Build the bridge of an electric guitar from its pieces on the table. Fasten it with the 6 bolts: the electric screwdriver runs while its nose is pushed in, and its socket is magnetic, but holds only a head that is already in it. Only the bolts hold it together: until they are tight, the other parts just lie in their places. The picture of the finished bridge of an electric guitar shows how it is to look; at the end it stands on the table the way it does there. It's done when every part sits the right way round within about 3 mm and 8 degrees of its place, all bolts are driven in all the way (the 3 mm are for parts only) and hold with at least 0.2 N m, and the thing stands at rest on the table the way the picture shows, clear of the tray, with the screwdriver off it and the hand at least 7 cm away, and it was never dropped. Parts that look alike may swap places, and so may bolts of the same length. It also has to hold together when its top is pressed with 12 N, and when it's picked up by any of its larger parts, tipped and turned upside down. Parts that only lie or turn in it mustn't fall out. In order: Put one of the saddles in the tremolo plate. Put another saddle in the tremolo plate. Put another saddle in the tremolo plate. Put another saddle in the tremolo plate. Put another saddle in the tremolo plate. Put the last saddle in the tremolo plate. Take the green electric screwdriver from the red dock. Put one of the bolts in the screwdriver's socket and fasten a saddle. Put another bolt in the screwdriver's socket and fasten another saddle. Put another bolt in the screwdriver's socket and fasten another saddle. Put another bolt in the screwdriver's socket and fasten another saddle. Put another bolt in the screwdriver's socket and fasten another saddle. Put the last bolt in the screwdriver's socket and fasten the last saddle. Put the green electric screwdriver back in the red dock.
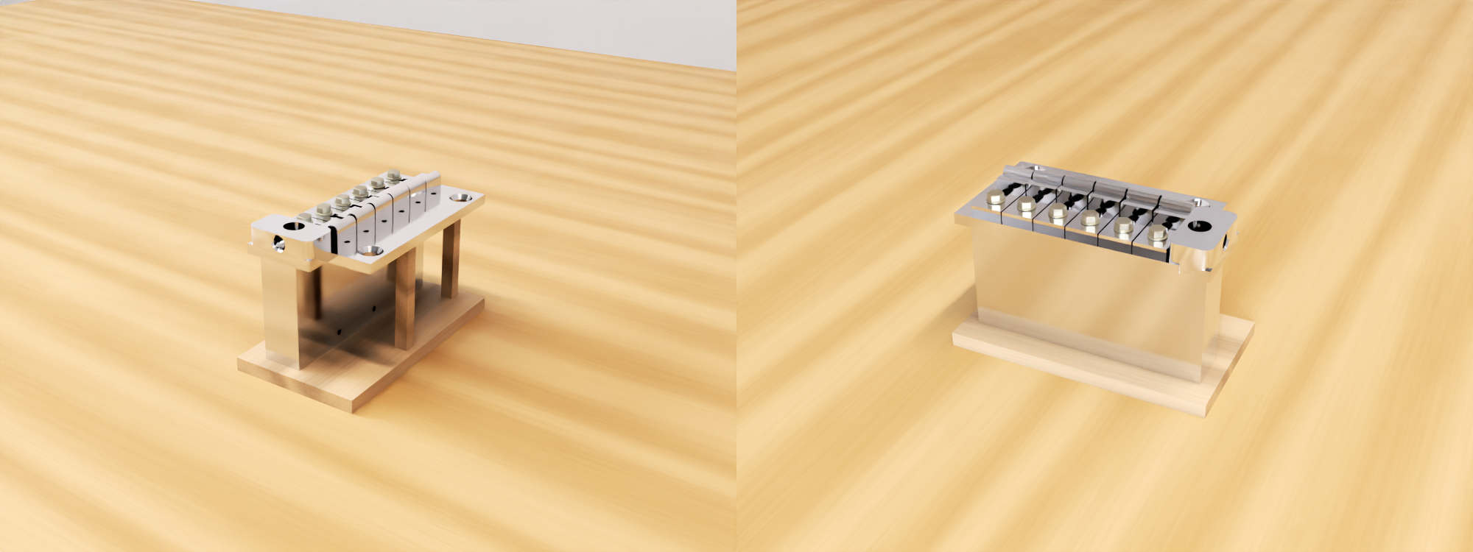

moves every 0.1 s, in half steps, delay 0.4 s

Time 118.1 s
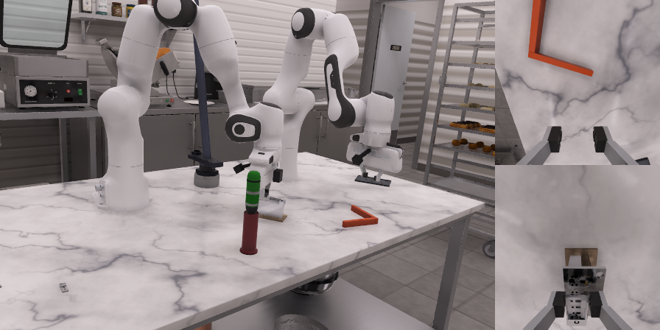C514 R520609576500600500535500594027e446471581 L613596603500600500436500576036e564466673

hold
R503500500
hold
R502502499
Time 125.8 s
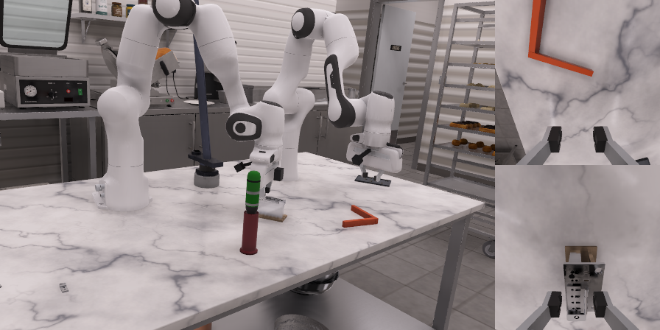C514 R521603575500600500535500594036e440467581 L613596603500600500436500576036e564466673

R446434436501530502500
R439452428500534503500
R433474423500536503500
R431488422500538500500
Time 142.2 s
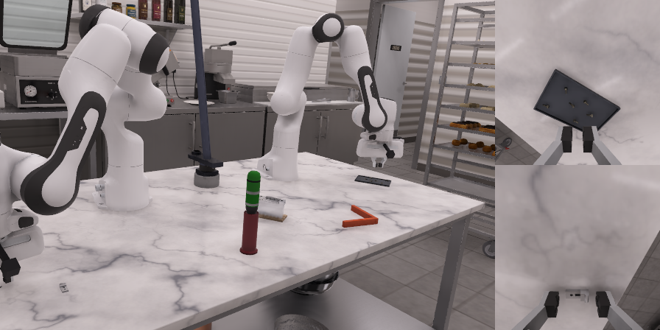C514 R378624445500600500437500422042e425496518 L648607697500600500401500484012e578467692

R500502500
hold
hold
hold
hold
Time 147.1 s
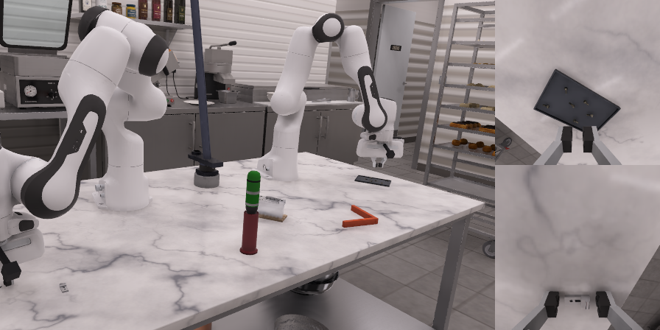C514 R378625445500600500437500422042e425497517 L648607697500600500401500484012e578467692

R500500500500500500468
hold
hold
hold
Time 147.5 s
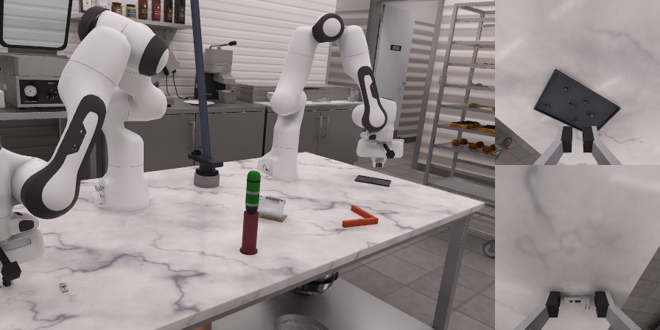C514 R378625445500600500437500422032e425497518 L648607697500600500401500484012e578467692

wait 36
R500498500 L500502500
R498486501 L504508499500502500500
R498468501 L510518499500506500500
R500442500e508466528 L518530500502510499500
R504420502 L521540500500512500500
R508400504500498500500 L520540499500510500500
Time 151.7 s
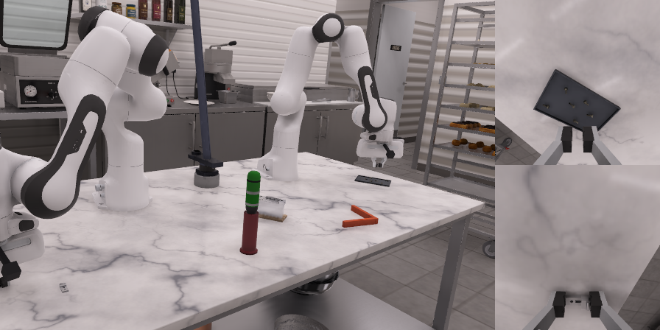C514 R378624446500600500437500422027e425496518 L649608697500600500401500484012e579467691

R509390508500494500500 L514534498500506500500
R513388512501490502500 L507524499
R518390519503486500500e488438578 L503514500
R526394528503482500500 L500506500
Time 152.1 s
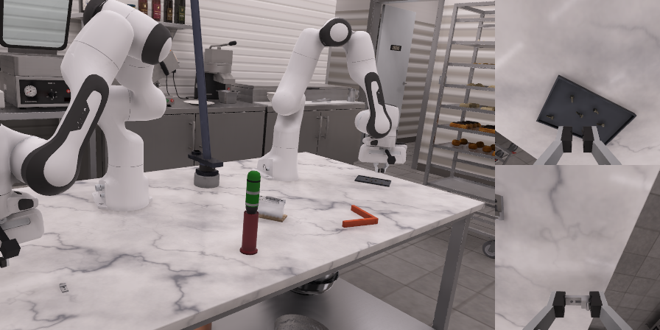C514 R378611446500600500437500422027e426490523 L652614697500600500400500491012e585471689

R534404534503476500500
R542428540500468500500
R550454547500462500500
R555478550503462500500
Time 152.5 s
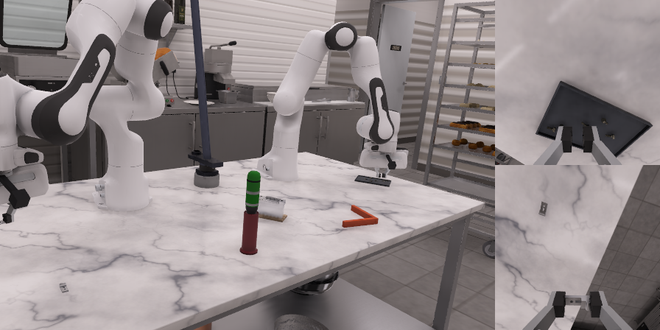C514 R382588449500600499444500417027e424476538 L654619697500600500400500493012e591474689

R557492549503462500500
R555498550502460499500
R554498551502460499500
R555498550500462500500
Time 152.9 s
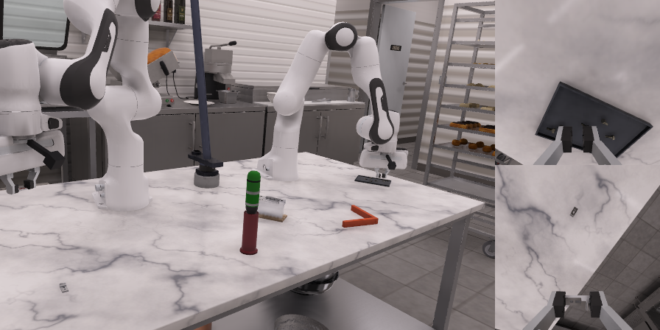C514 R391574458500600499466499406027e411464558 L654619697500600499400500493012e591475689

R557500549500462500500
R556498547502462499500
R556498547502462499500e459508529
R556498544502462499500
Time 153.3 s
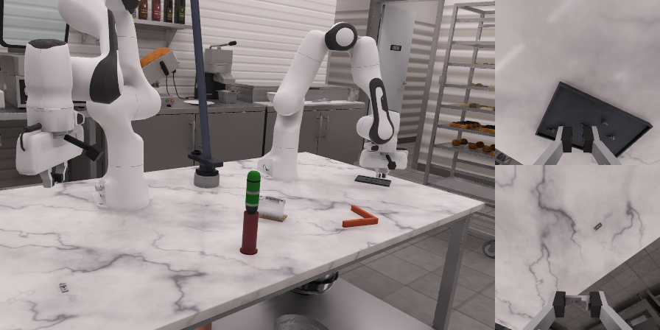C514 R404573470499600500498500400027e392462572 L654619697500600500400500493012e591475689

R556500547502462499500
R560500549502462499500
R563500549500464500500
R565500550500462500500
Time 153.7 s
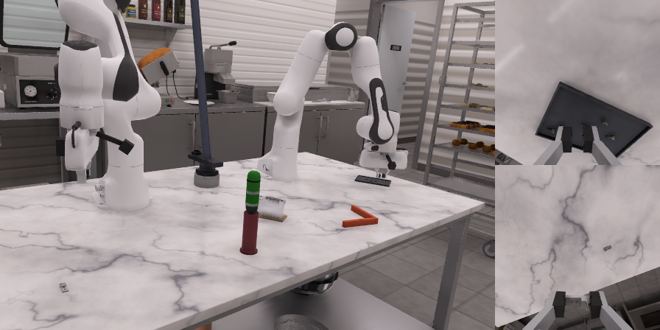C514 R416573480500600500527500404027e384464579 L654619697500600500400500493012e591475689

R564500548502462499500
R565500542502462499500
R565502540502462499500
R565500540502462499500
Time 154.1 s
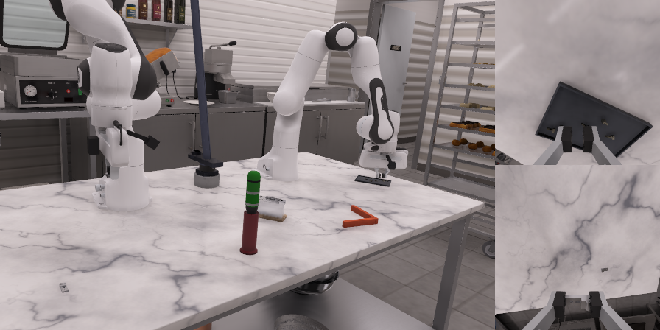C514 R428573490499600500550500413027e380465582 L654619697500600500400500493012e591475689

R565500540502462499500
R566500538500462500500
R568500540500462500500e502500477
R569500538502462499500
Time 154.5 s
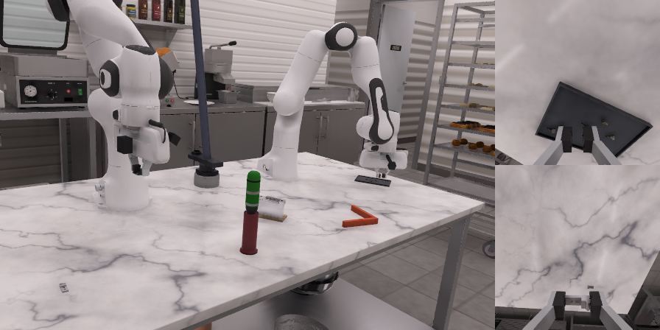C514 R441573499500600500573500431027e378466582 L654619697500600500400500493012e591475689

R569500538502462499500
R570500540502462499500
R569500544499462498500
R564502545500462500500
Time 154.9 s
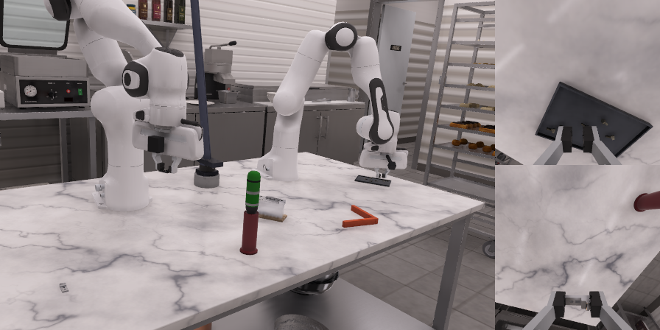C514 R456573508499600500589501455027e378466578 L654619697500600500400500493012e591475689

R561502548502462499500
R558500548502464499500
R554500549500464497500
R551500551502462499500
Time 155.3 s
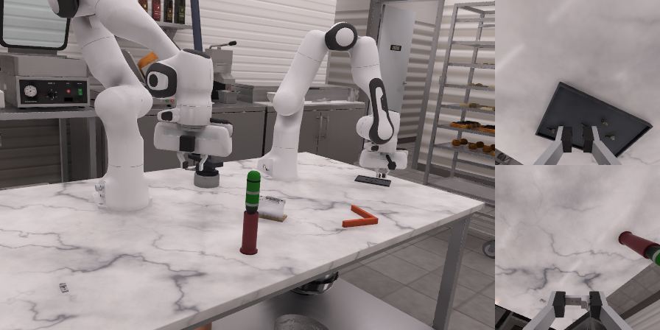C514 R470573517499600500598501482027e383465573 L654619697500600500400500493012e591475689

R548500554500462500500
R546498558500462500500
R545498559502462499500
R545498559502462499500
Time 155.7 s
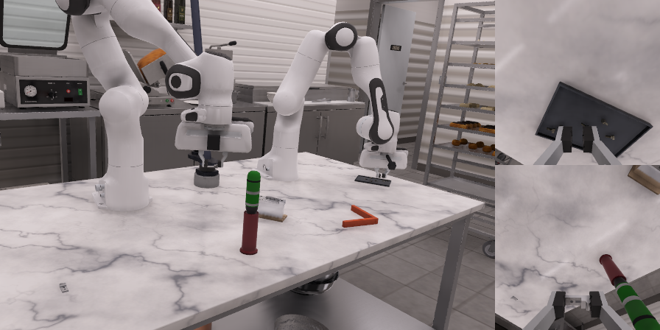C514 R483574527500600500599500510027e388464570 L654619697500600500400500493012e591475689

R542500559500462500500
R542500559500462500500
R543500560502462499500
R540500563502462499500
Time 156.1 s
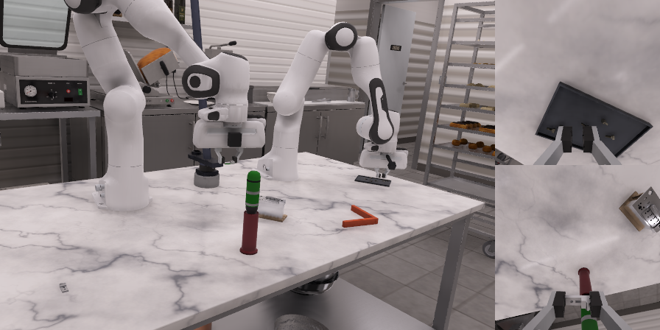C514 R493573540500600500592500539027e393463569 L654619697500600500400500493012e591475689

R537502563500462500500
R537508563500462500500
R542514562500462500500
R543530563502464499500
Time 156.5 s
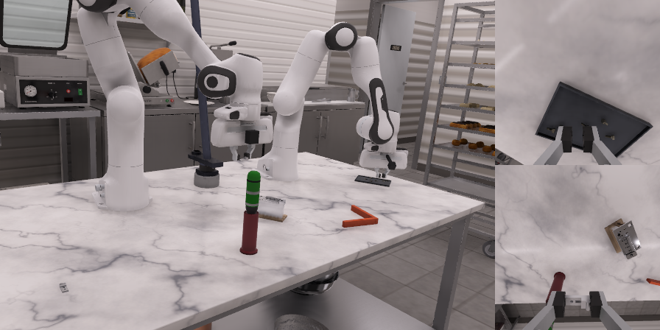C514 R502573553500600500577500563027e400462568 L654619697500600500400500493012e591475689

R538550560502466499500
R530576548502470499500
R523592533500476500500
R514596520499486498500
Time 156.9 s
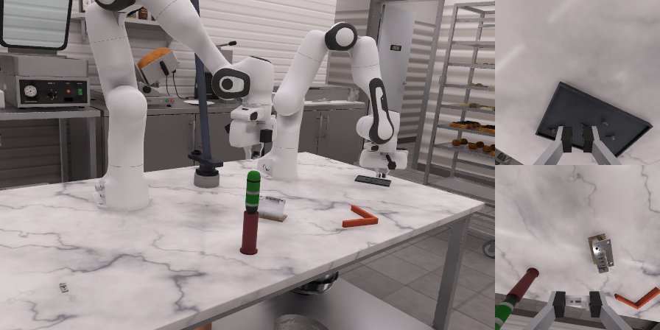C514 R510576566499600500556501583027e409461571 L654619697500600500400500493012e591475689

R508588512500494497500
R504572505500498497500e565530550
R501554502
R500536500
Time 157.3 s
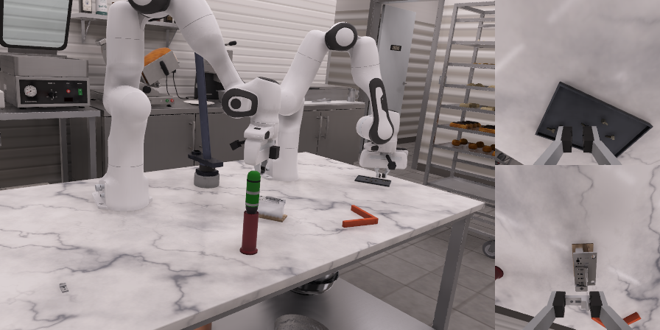C514 R516592576499600500537500593027e428463582 L654619697500600500400500493012e591475689

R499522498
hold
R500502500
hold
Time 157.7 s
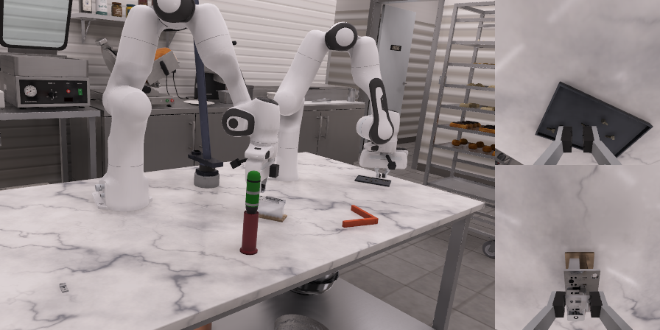C514 R517607577500600500536500593027e443470593 L654619697500600500400500493012e591475689

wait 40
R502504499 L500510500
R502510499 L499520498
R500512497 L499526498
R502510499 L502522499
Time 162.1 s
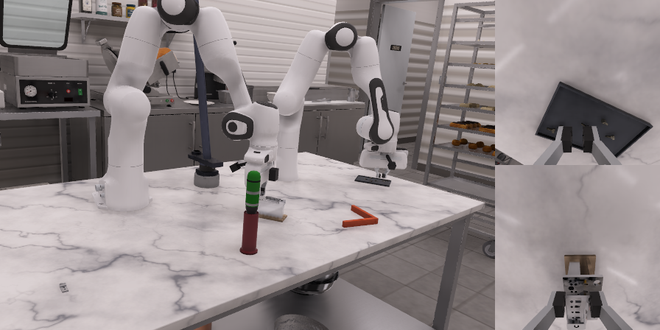C514 R517608577500600500536500593027e444470593 L654619697500600500400500493012e591475689

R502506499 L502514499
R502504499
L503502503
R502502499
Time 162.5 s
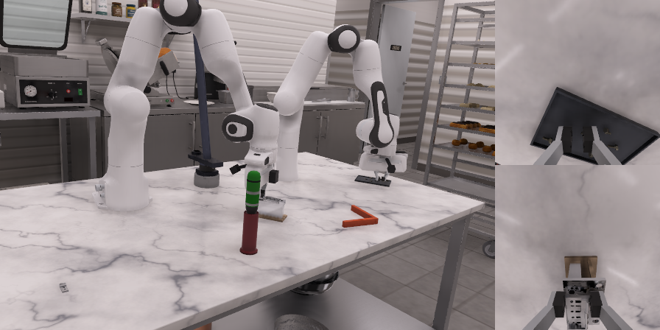C514 R517610577500600500536500593027e446471594 L654623696500600500400500493012e594477688

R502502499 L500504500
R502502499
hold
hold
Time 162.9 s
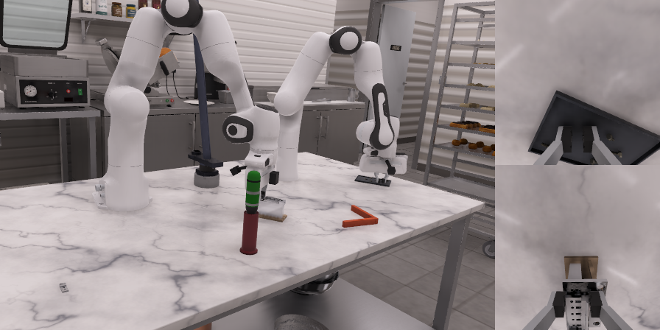C514 R518611576500600500536500593027e447472594 L654624696500600500400500493012e596478688

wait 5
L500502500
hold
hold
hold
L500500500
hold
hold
